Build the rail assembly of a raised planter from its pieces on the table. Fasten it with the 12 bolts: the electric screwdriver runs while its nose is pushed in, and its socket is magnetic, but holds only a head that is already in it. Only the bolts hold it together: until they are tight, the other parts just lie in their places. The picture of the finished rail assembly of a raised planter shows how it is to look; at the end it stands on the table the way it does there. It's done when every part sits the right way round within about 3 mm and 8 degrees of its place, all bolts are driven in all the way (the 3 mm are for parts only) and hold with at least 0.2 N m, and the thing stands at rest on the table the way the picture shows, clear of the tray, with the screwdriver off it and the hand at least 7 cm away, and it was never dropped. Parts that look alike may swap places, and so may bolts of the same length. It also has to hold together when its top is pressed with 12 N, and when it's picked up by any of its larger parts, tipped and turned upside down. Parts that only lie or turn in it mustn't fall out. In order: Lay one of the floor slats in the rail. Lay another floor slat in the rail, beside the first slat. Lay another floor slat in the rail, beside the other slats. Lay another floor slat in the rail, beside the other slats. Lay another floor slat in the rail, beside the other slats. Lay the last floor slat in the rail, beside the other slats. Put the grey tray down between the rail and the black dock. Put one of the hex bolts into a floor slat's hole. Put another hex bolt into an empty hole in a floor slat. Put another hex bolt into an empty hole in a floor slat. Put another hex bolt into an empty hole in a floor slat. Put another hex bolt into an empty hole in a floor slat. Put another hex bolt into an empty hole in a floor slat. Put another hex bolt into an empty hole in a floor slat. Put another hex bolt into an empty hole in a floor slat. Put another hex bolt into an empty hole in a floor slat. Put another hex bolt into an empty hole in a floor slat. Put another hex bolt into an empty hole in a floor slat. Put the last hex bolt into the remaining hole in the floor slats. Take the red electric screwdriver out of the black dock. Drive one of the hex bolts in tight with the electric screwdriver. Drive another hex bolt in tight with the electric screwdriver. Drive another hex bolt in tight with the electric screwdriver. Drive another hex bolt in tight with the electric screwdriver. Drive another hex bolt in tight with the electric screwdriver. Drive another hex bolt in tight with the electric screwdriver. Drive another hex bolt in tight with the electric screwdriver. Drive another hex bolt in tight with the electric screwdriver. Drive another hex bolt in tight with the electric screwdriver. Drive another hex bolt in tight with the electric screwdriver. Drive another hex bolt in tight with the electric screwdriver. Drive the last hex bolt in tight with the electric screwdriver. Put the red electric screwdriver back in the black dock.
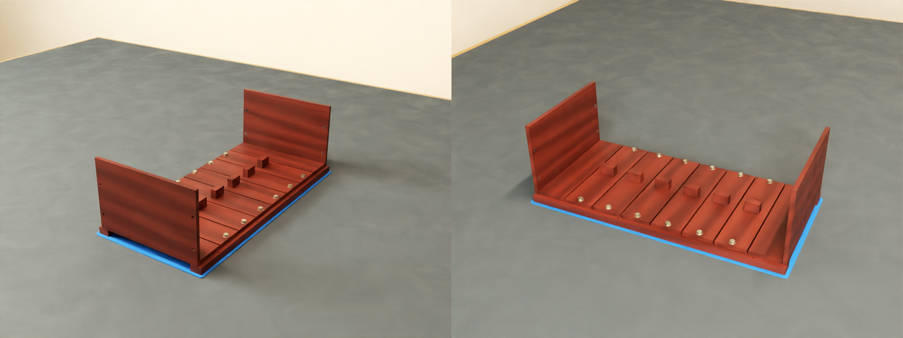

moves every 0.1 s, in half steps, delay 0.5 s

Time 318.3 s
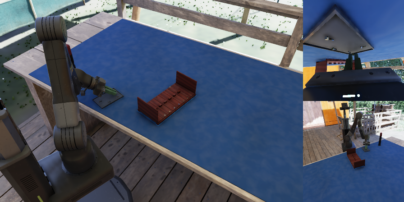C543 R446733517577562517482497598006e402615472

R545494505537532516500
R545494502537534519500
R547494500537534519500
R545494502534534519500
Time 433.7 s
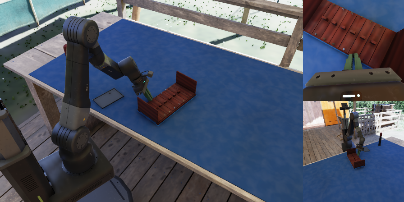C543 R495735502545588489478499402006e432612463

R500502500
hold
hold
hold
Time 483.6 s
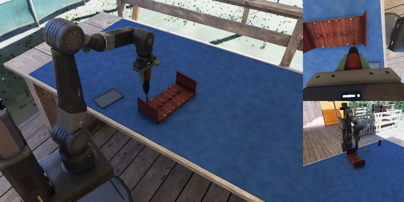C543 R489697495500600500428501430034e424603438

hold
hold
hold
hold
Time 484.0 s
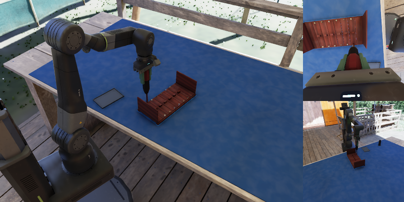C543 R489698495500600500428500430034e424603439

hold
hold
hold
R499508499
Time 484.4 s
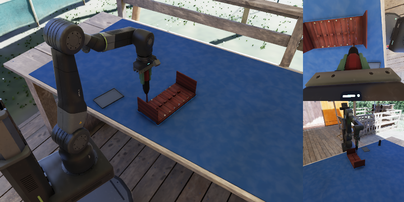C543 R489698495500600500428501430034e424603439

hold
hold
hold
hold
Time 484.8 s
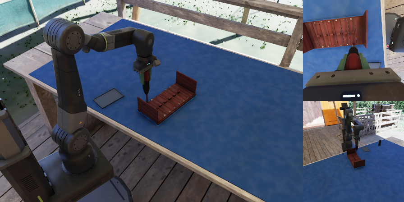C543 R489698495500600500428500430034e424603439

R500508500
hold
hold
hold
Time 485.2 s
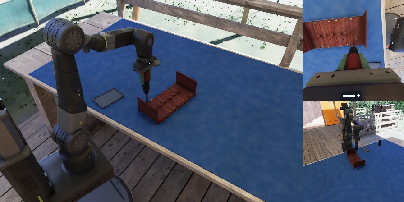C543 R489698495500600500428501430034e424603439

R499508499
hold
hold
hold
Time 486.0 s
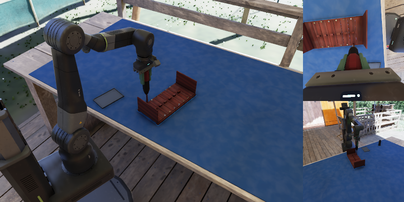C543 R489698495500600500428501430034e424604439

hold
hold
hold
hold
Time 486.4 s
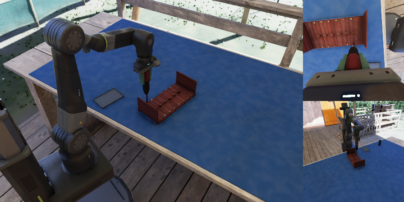C543 R489698495500600500428500430034e424604439

hold
R500508500
hold
hold
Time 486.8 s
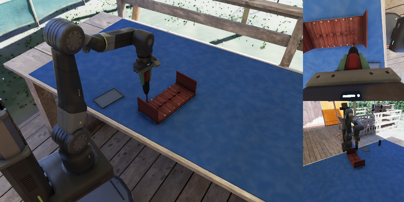C543 R489699495500600500428501430034e424604439

hold
hold
hold
hold
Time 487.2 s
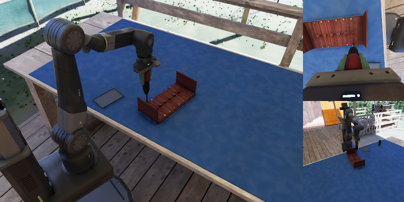C543 R489699495500600500428500430034e425604439

hold
hold
hold
hold
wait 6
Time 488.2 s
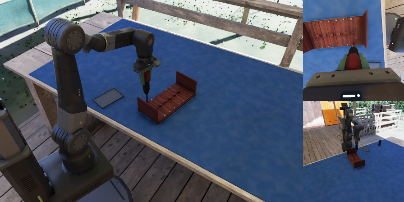C543 R489699495500600500428500430034e425604439

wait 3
R499492499
R499462499
R504454504
R514468514500500500500
R523490522499500501500
R529498528
R523502522
R513506512500500500500
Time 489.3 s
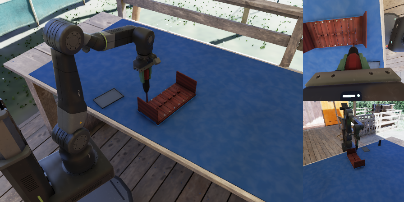C543 R489694496500600500428500430034e424603438

R504506504
R501500501
hold
hold
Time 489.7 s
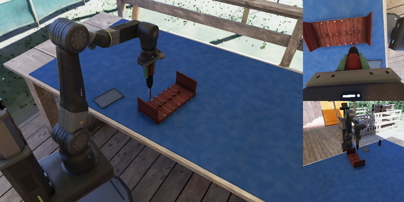C543 R494692501499600500428499430034e427605442

hold
hold
hold
hold
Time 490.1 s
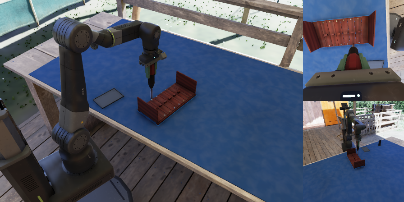C543 R495694502499600499428499430034e429606445

hold
hold
hold
hold
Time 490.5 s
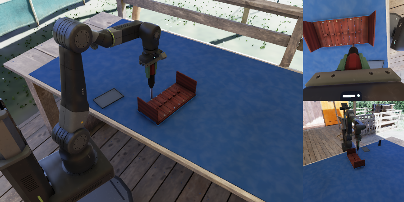C543 R495694502499600499428499430034e429606445

hold
hold
hold
hold
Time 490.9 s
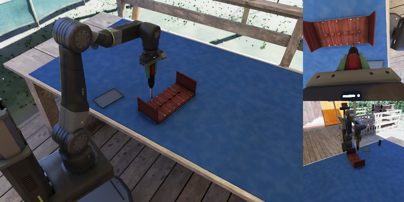C543 R495694502499600499428499430034e429606445

R499498499
R499504499
R497510497
R498508496
R500504497
R500500500
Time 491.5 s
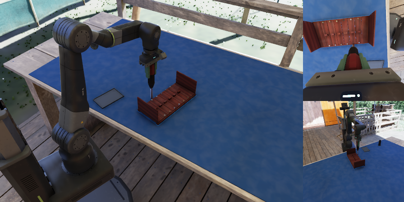C543 R495694502499600499428499430034e429606445

hold
R500500500
hold
hold
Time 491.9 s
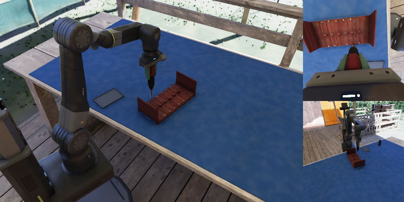C543 R495696502499600500428499430034e430606445

hold
hold
hold
hold
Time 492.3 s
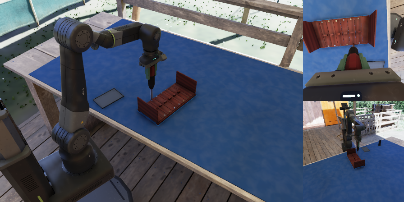C543 R495696502499600499428499430034e430606445

R501504501
R501506501
R501506501
R500506500
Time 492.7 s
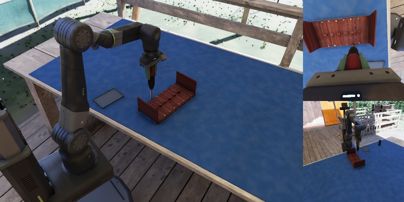C543 R495696502499600499428499430034e430606445

R500506500
R499504499
R499506499
R500506500
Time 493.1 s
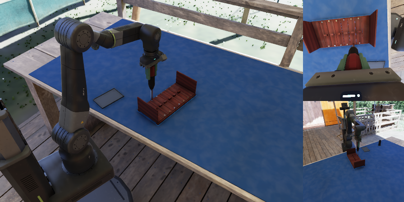C543 R496696503499600499428499430034e430606446

R500506500
R500508500
hold
hold
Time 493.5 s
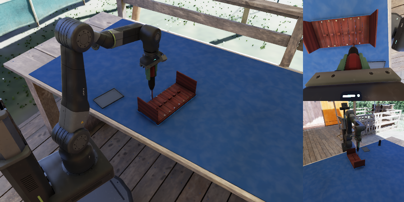C543 R496697503499600499428499430034e431606446

R500508500
hold
hold
R500510500
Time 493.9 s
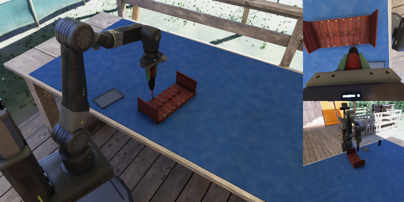C543 R496698503499600499428499430034e431606446

hold
hold
hold
hold
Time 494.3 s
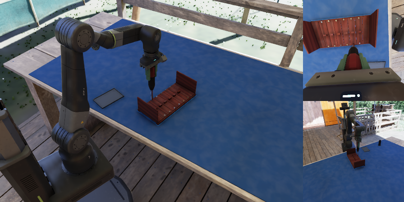C543 R496698503499600499428499430034e431606446

hold
hold
hold
hold
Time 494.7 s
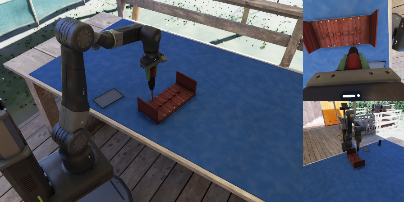C543 R496698503499600499428499430034e431606446

hold
R499510499
hold
hold
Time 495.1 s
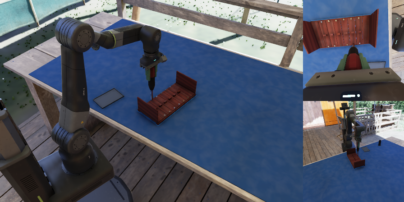C543 R496698503499600499428499430034e431606446

R500508500
hold
R500510500
hold
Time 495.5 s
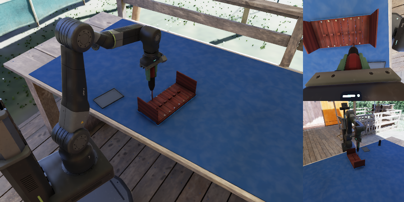C543 R496698502499600499428499430034e431606446

hold
hold
hold
hold
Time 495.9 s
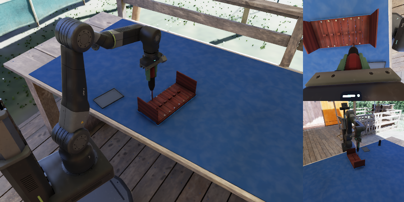C543 R496698502499600499428499430034e431606446

hold
hold
hold
hold
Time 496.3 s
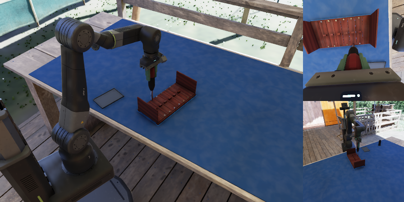C543 R496698502499600499428499430034e431606446

R500510500
hold
hold
R500508500
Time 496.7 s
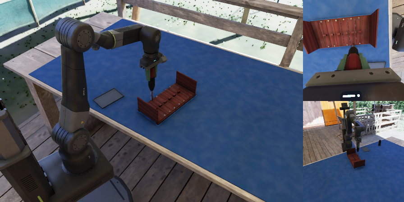C543 R496699502499600499428499430034e431606446

hold
hold
hold
hold
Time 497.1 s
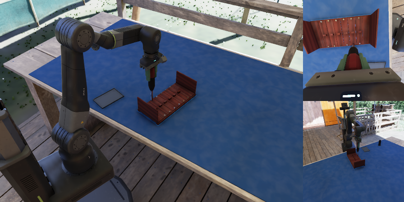C543 R496699502499600499429499430034e431606447

hold
hold
hold
hold
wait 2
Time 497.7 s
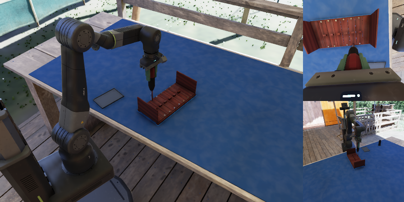C543 R496699502499600499428499430034e431606447

hold
hold
hold
hold
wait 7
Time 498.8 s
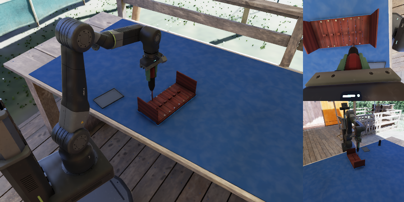C543 R496699502499600499428499430034e431606447

hold
R500486500
R500458500
R506458506
R516472512501500499500
R525492523
R526498525501500499500
R520502519
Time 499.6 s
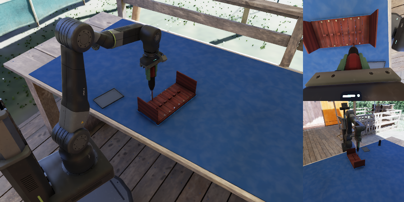C543 R496697503499600499428498430034e431606446

R512506511501500499500
R504504504
hold
hold
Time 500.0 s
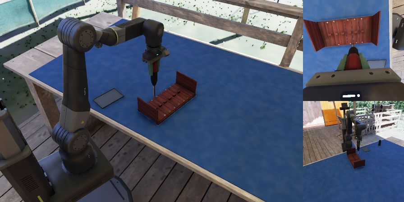C543 R500692506499600500428499430034e432607448

hold
hold
hold
hold
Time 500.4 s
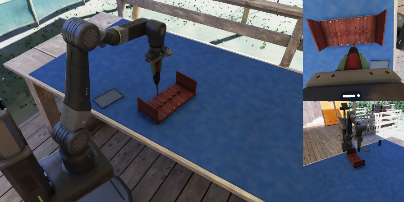C543 R502694509500600500428500430034e435608451

hold
hold
hold
hold
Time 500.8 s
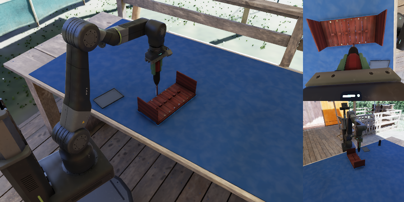C543 R502694509500600500428500430034e435608451

hold
hold
hold
hold
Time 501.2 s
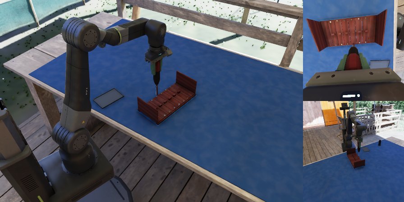C543 R502694509500600500428500430034e435608451

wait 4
R499500499
R497504497
R497504497
R497502497
R499506499
R499506499
R499508499
R499510499
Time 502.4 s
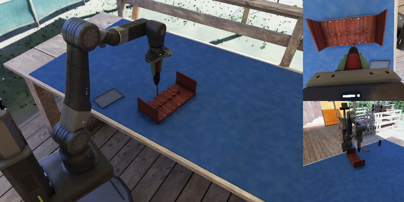C543 R502695509500600500428500430034e435608451

hold
R499510499
R499506499
R499504499
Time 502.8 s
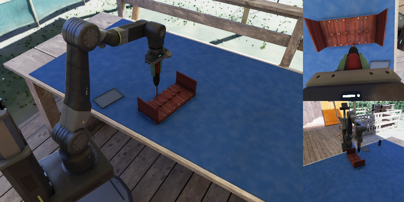C543 R502696509500600500428500430034e435609451

R499506499
R499508499
R499508499
R499508499
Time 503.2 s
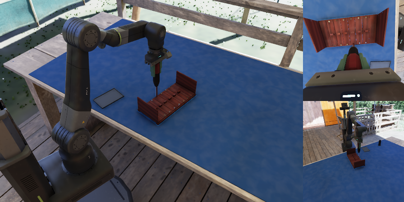C543 R502697509500600500428500430034e435609451

R499510499
hold
hold
hold
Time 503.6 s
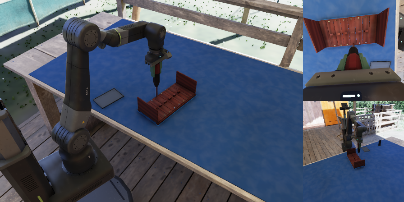C543 R502697509500600500428500430034e435609451

R499510499
hold
R499510499
hold
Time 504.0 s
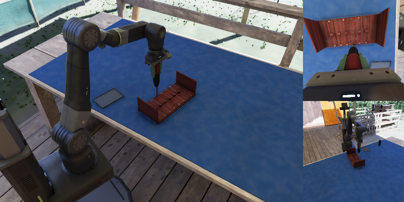C543 R502698509500600500428500430034e435609452

R499510499
hold
R499510499
hold
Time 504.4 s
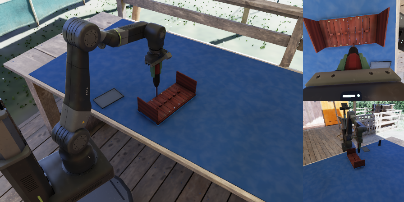C543 R502698509500600500428500430034e435609452

R499510499
hold
R499510499
hold
